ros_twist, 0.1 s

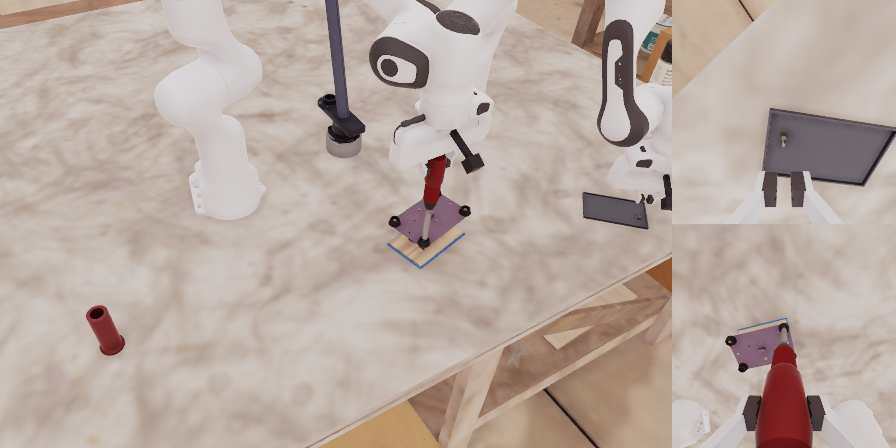R 468 -66 1046, 0 0 -100, 0 -100 0, 37. L 596 490 821, 0 0 -100, -58 -81 0, 11. Camera 1107 -635 1705, -63 34 -70, 48 88 0

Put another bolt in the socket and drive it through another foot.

right_twist: {linear: {x: 0.009, y: -0.004, z: -0.009}, angular: {x: 0.00, y: 0.00, z: 0.00}}
right_gripper: {position: 0.027}
left_twist: {linear: {x: 0.000, y: 0.000, z: 0.000}, angular: {x: 0.00, y: 0.00, z: 0.00}}
left_gripper: {position: 0.011}
